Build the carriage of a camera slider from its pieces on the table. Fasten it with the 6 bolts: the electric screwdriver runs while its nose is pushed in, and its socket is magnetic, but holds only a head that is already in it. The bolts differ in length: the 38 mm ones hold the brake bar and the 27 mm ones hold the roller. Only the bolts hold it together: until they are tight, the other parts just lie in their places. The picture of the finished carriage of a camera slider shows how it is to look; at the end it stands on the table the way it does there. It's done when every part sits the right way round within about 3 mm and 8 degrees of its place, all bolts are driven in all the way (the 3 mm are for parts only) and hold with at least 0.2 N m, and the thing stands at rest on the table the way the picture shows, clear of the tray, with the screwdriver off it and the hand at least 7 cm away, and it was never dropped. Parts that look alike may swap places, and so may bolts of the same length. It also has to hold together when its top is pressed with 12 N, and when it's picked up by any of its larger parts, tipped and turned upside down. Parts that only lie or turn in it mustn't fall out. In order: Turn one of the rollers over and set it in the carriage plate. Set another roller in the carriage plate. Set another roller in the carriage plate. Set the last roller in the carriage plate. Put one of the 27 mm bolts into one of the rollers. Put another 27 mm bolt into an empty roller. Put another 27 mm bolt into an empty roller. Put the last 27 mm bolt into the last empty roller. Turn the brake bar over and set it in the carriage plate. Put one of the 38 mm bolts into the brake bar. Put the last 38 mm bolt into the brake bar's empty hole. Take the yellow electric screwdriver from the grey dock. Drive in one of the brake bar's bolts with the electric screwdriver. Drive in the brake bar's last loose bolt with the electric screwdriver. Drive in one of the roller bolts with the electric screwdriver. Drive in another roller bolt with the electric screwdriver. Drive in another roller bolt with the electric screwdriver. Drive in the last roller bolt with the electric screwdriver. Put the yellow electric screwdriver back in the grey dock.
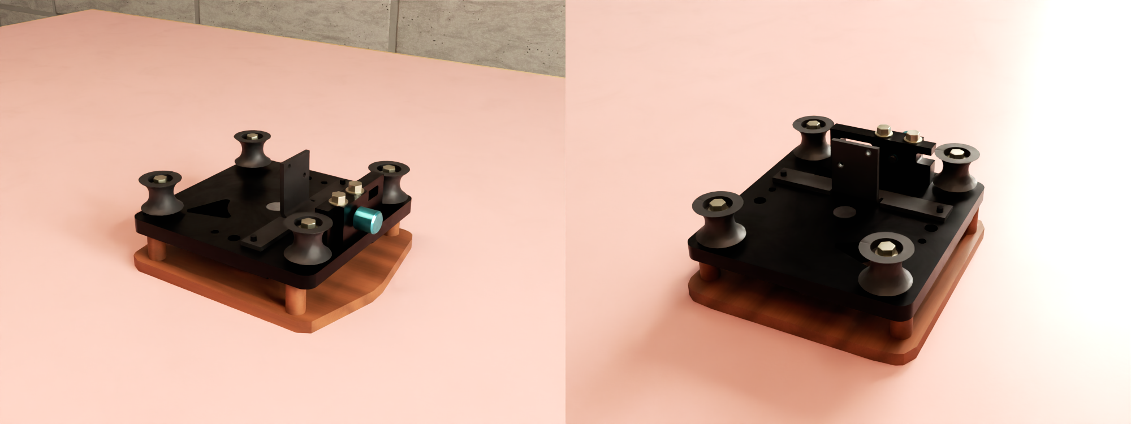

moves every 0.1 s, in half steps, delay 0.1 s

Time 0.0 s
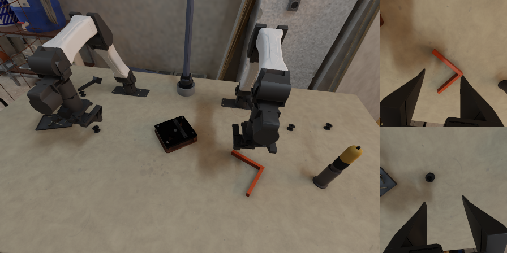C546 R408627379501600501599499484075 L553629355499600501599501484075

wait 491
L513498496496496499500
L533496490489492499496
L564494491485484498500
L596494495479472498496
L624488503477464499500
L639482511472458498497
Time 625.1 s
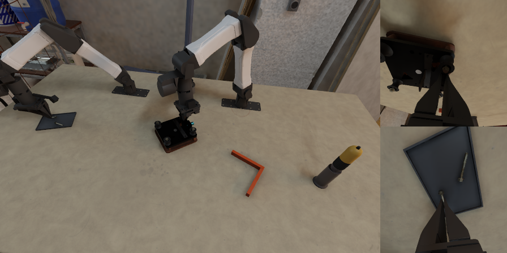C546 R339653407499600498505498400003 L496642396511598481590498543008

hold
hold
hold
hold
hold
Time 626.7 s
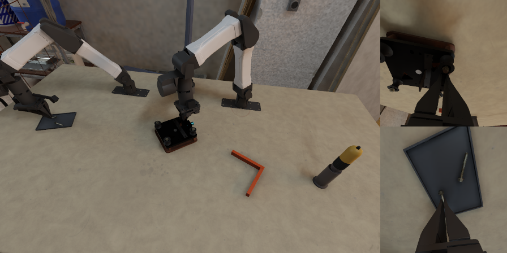C546 R339653407499600498505498400003 L496642396511598481591498542008

hold
hold
hold
hold
hold
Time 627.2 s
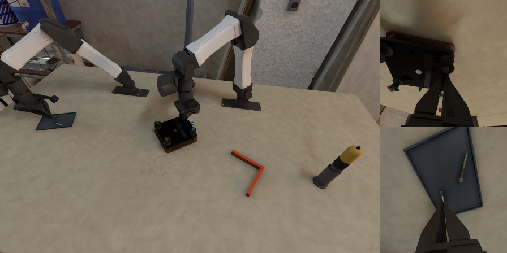C546 R339653407499600498505498400003 L496642396511598481591498542008

hold
hold
hold
hold
hold
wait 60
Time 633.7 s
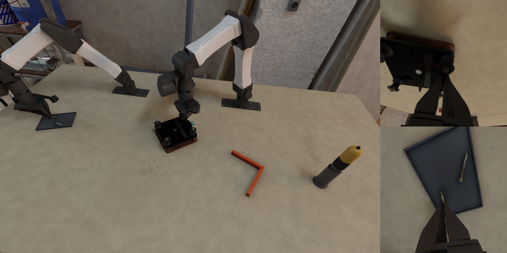C546 R339653407499600498505498400003 L496642396510598481591498542008

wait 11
R506512507505500496500 L504518505
R508476500499502496500 L501508502501502498500
R513438488493502496500 L499498498500502500514
R521410467484502496500 L498496499498502501510
R533394442478502496500 L500496500
R558402420472500491500 L506496505501502498500
R593422404471496486500 L512492507503502495500
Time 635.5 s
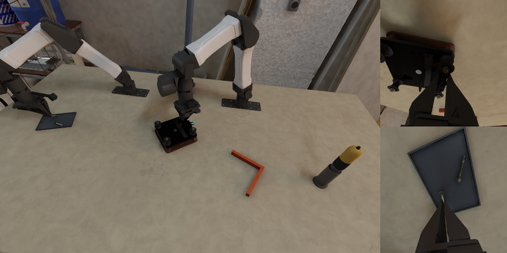C546 R340649406502600496504496400003 L496642395510598481591498542018

R622444391468492478500 L508470498499504498500
R638462388469490474500 L498444486493506504500
R651472397471490467500 L469418474484512515500
R656472406473490466500 L438398460472518527505
R656466412473492466500 L416398454463526536500
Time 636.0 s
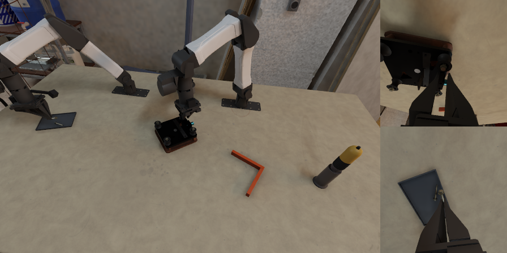C546 R356641391510598484509483402003 L497639395511598482591497542018

R657460418471492467500 L403406454457530540500
R659454424473492464500 L394420460454534541500
R661452430475492464500 L391430463451536539500
R663454437478492461500 L392434465451534539500
R666454447479490458500 L392430467449534540500
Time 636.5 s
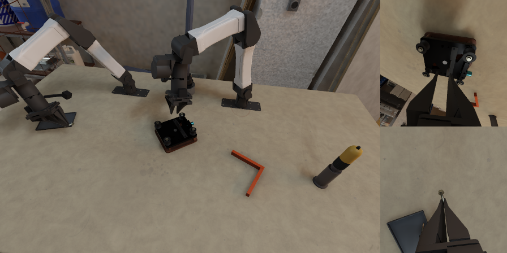C546 R381638379529592476512472405003 L485628390492594466594519528023

R669452458483490457500 L392420467450532542500
R670448469484490455500 L393412471448530542504
R670442477486490454500 L399408476450528542500
R669438486490488453500 L403412481453526539500
R670438496492488452500 L412442484461522530500
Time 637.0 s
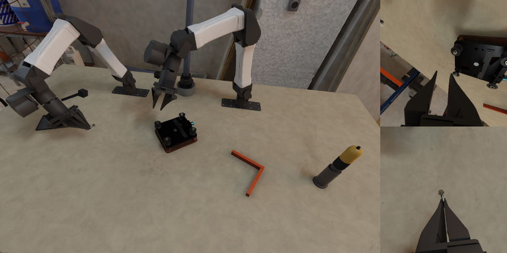C546 R407634373550583475512464408003 L468619387468580449591541506027

R669438507496486451500 L421476486469518522500
R664440520498486452500 L441506482478512511500
R655442531503486453500 L459528481487506504503
R636446537502486458500 L473540481
R615450537504488463500 L485542486496500493495
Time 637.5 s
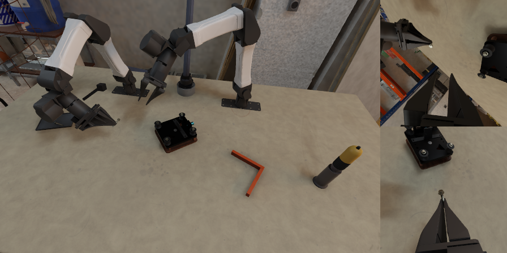C546 R434628375569569481513462409003 L457612385452566442584553490030

R589458532502490470500
R566466526501492477500
R542472517
hold
hold
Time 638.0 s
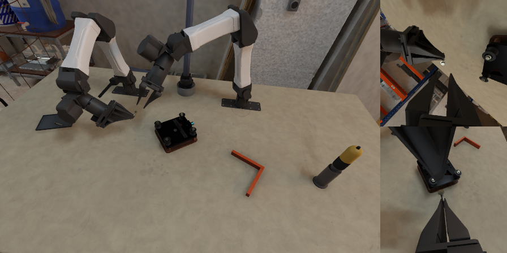C546 R449624381580559489514464408003 L455615384453566441585551489025

hold
hold
hold
hold
hold
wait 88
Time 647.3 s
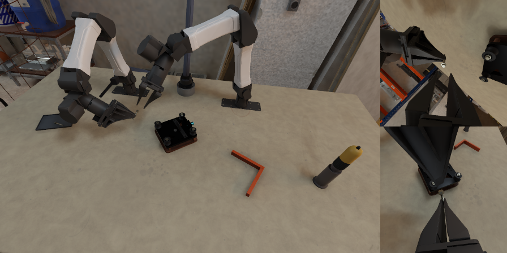C546 R450623381581558489514464408003 L455615384453566441585551489025

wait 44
L497514497498500499500
L490520495
L479526494498498501500
L475536493
L474546491
L475542486
L477530480498498501500
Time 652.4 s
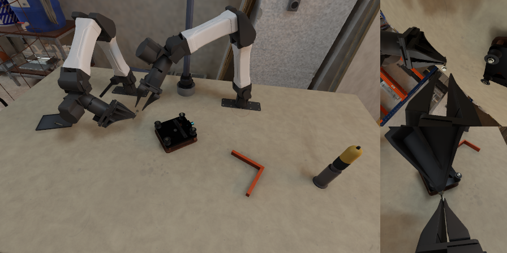C546 R450623381581558489514464408003 L453618383453565441585551489025

L481518478
hold
hold
hold
hold
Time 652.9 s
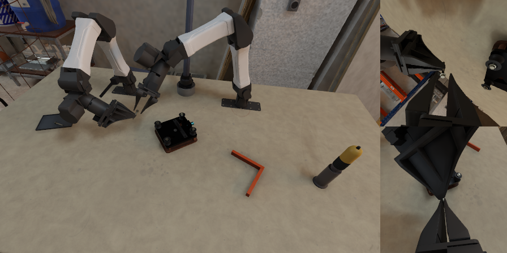C546 R450623381581558489514464408003 L452621382454566441585551490025

L490500488
hold
hold
hold
hold
hold
hold
hold
hold
hold
hold
hold
hold
hold
hold
hold
L490500488496500501475
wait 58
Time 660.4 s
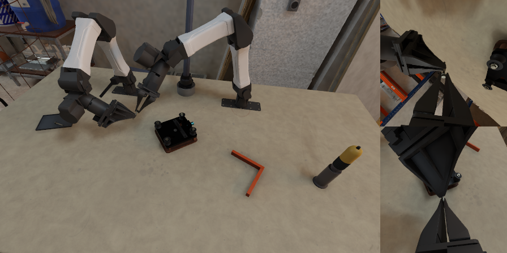C546 R450623381581558489514463408003 L451620381453565440585551489010

hold
hold
hold
hold
hold
hold
hold
hold
L493502490
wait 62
R507486504497500497500
hold
hold
hold
hold
hold
hold
hold
hold
hold
hold
hold
hold
hold
hold
hold
hold
hold
hold
hold
hold
hold
hold
hold
hold
hold
hold
hold
hold
hold
hold
hold
hold
hold
hold
hold
hold
hold
hold
hold
hold
hold
hold
hold
hold
hold
R506486505497500497514
R506486505497500497507
hold
hold
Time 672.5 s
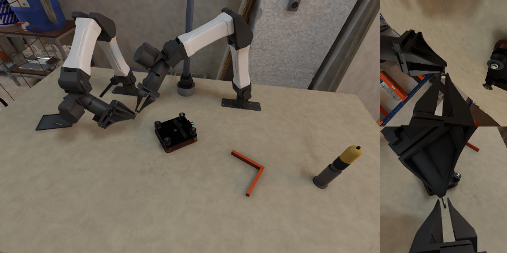C546 R450623381581558489513463408010 L451620381453565440585551489010

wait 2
R499492504498498499500 L501496496498502499500
R478508504495494504500 L523478506497510490500
R455524503492490509500 L543464512497518482500
R431536499484484515500 L565458514498528471500
R415546496477480521500 L581452512498534465500
R415554500469474528500 L588442503497540461500
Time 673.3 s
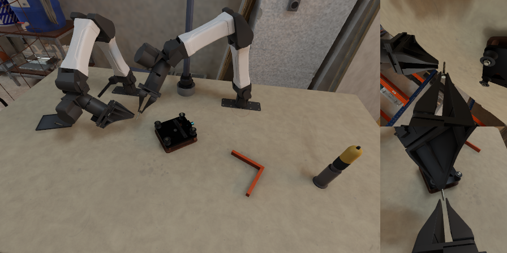C546 R446624381580559489516460410010 L455621382456569443588544485010

R427552513462468534500 L592444500499544461500
R440544524459462537500 L594454501500548456500
R443538527456460540500 L598468507502552456500
R441540528456458540500 L601476512503554455500
R437540527456456542500 L602478514504556457500
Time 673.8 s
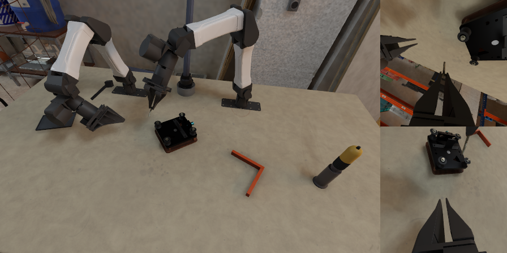C546 R436631382573568488535449422010 L468615380460577450591526467010

R434538524456454542500 L602480514505558461500
R432538522457452544500 L600484514506558463500
R429538521459452543500 L603498518510560464500
R424538518461452543500 L604510521513560465500
R422536517462450542500 L605518523515562466500
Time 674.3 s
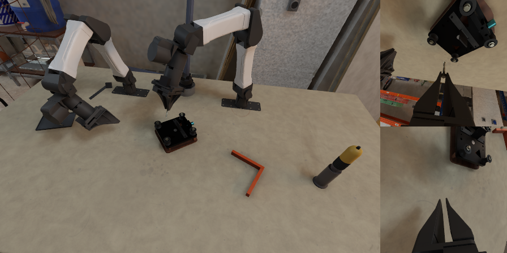C546 R427638386562578489560444442010 L483616381467587463583508445010

R419534516464450542504 L601522524514560471500
R417530514467448543500 L594528520514556475500
R414528513467448543500 L580530516511550482500
R412526511469446543497 L562536513509540489500
R407522511471446542500 L547540511507530494500
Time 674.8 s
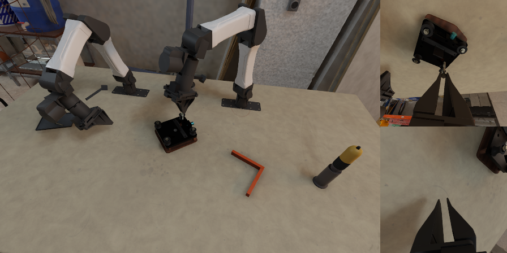C546 R417644389550586490580450467014 L496621382472593477567502426010

R407520511473446543507 L535540513505522496500
R405518509475444543500 L522534510504516499500
R405514509475444543500 L509520503
R405512509477442542500 L502506499497506505500
R403510510481442541500
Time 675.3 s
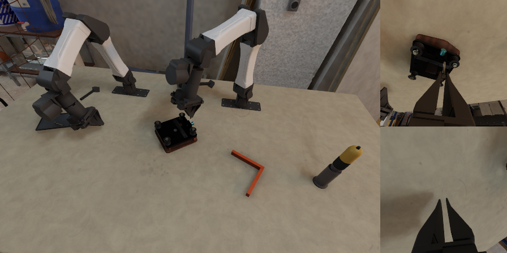C546 R405647391536593492593464495011 L503628385476596485559502419010

R403508512483442542500
R404506514487442541500
R406502513491440540500 L499492498
R405496511493440540500
R405492509495440539500
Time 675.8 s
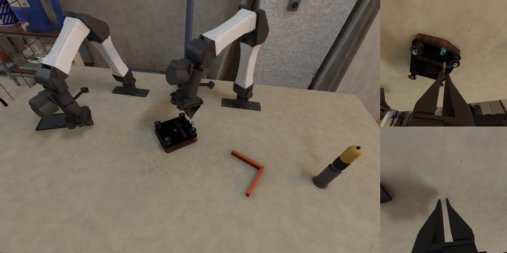C546 R393649392520598493595482524011 L502628384475595484559502419010

R405488509497440538500
R404484507497440538500
R404480507499440540500
R406476507501438539500
R411474508505438538500
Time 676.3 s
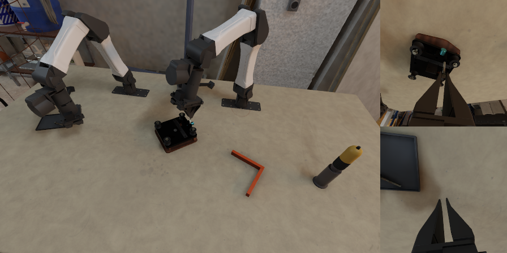C546 R380649393505600496586497551011 L502628384475595484559502419010

R411474510509438537500
R414472511511440536500
R414470513513440536500
R414468513517442535500
R416466512518442534504
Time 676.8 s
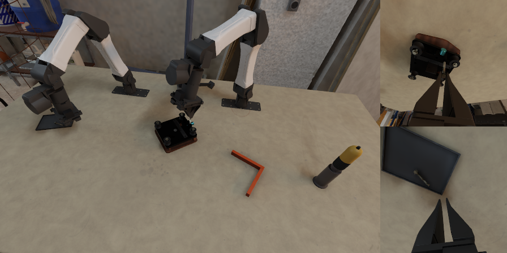C546 R368647395490599500567507574011 L502628384475595484559502419010

R417462510520442534500
R421460509520444534497
R425462508520448534500
R433472507519454530500
R444500508521462523500
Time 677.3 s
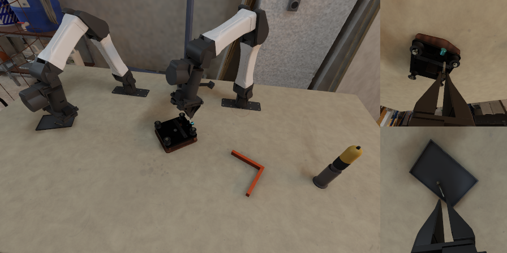C546 R358643396475597505543507590012 L502628384475595484559502419010

R457524511521470515500
R470538513517480509500
R481544514
R489542514513492502500
hold
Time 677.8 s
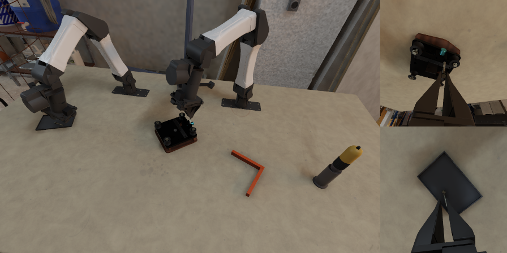C546 R353645397468594508530502595012 L502628384475595484559502419010

hold
R492514507
hold
hold
hold
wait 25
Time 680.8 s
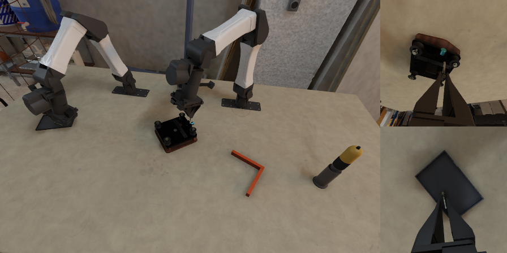C546 R352647397467594509528500596012 L502628384475595484559502419010

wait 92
R500520500502500499500 L500498500499498502500
R508534493499500498500 L498504501501494502500
R512544490499500496500 L498508501
R514552492 L498508501501492502500
R514554498 L498510501
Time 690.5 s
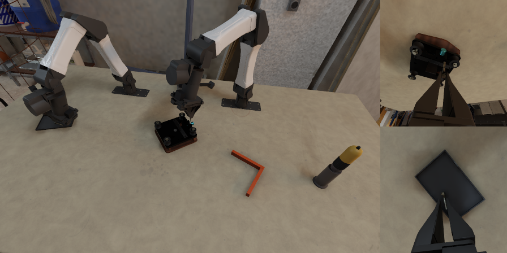C546 R353648396467594509528501596012 L502628384475595484559502419010

R514550498501500496500 L500510500
R512542499 L500510500
R510538499 L500510500
L500512500
R508528498501498496500 L500512500
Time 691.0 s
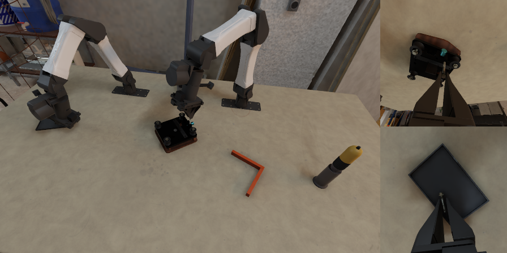C546 R353653397468594510529500596012 L502629385475595484561503420010

L500514500
L502514499
L502512499500498500500
hold
hold
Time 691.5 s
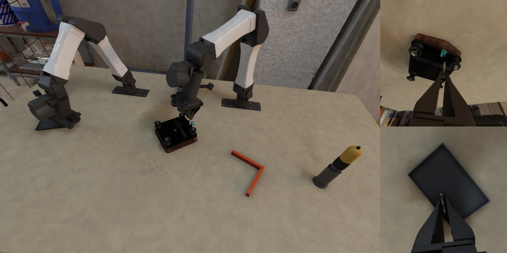C546 R353653397468594509528500596012 L502631385475595484561503421010

hold
hold
hold
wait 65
R508522500501500496495
hold
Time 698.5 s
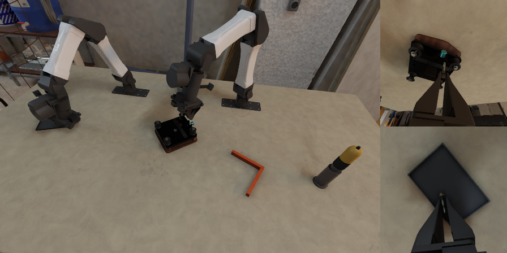C546 R353653397468594509528500596012 L502631385475595484561503421010

R511522503
R512522505504500493497
hold
R512522505504500493503
R512522505504500493495
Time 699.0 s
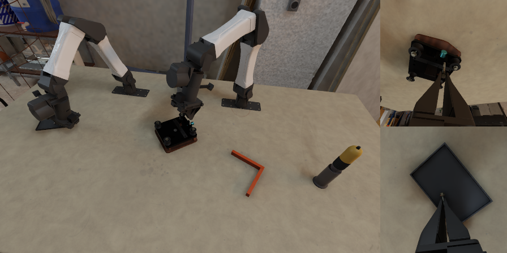C546 R353653396467594508528502596003 L502631385475595484561503421010

hold
hold
hold
hold
hold
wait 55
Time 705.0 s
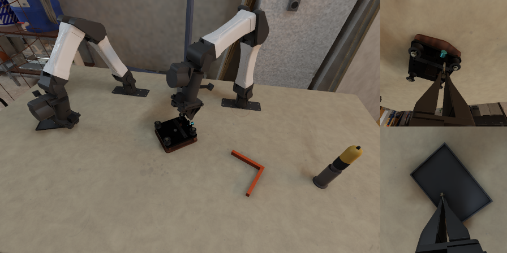C546 R353653396467594508528502596003 L502631385475595484561503421010

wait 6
R512502507502502493500 L500512500502498499500
R512468507498508494500 L500522500503498497500
R522440498489514491500 L499530498
R538422480480520483500 L499538498505498494500
R555426461472528477500 L500544500
R572452446470534469500 L500548500507496494500
R594486443474540460500 L500544500
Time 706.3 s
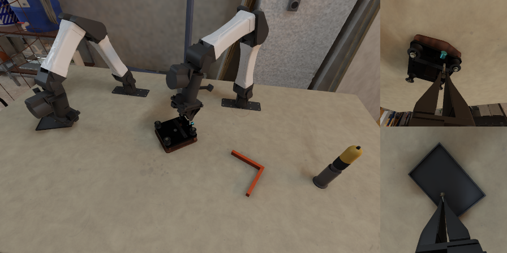C546 R355649395471595507534503594003 L502633384475596484561503421010

R611512451478542452500 L500536500
R621522456483546449500 L500530500
R622524456486548446500 L502526499
R624518455490550445500 L502522499501498498514
R624508453490550445500 L502520499501498498507
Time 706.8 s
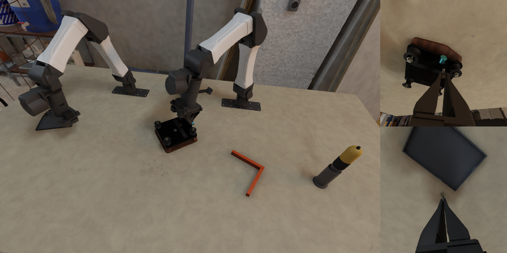C546 R368646386489599497551508585003 L502636384477596485561503421010

R626502454494550445500 L506518505503498495500
R629500458496550445500 L514518511506500492500
R633498463502550443500 L512498507502506493500
R635496464506548442500 L505464494494512500500
R636492466510548441500 L492438481482522503500
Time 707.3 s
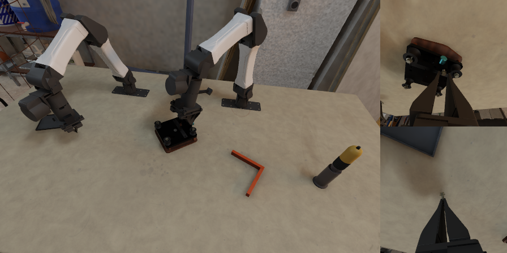C546 R385646379513599490570498571003 L502637385477596485561503421017

R635486469512548442500 L475424466471532507500
R635482471517546443500 L460424456461540509500
R638476472518546442500 L458442458454548507500
R636472472522544441500 L460464464452552502500
R634470475525542443500 L460476464452552500500
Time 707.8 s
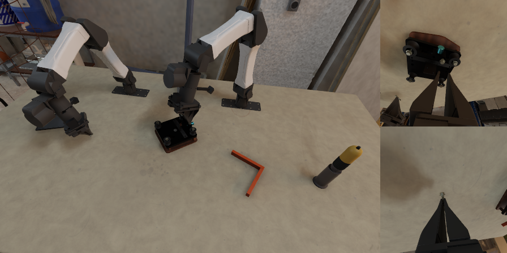C546 R404645373536592488581475554003 L499630382473594480551496414017

R633468477529542442500 L459478460449552498500
R630466480533540442500 L459478460449550498500
R628464481536538444500 L458472462448550499500
R626462482537536443500 L453466462446548499500
R622460483540534444500 L451462462444548500500
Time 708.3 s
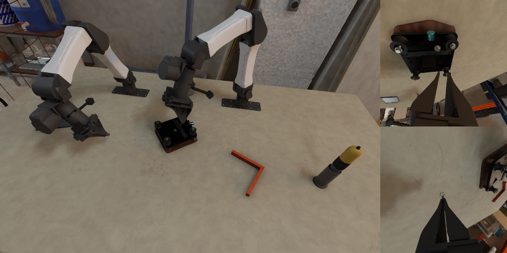C546 R423641370557581489579449533003 L493629378468589468527476407017

R618458484542532446500 L447460463444548500500
R613454486544530445500 L448458465441546499500
R608452485547528447500 L447458468441546499500
R604450486549526448500 L446454472439544497500
R600448485549524448500 L446452474439542497500
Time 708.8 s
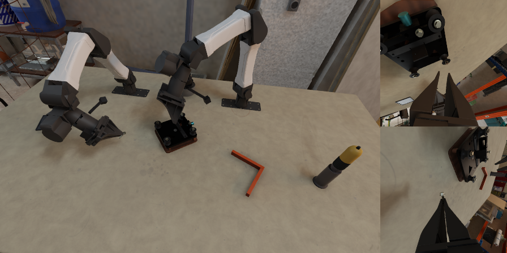C546 R439636368574566492567426511003 L486626374460580456503453412017

R595446484552522449500 L446450478439540497504
R592446485552520451500 L447450482437540498500
R585446485553518453500 L450450486437538498500
R580448487552514456500 L451450489435536498500
R571452487548512459500 L455448495435534498500
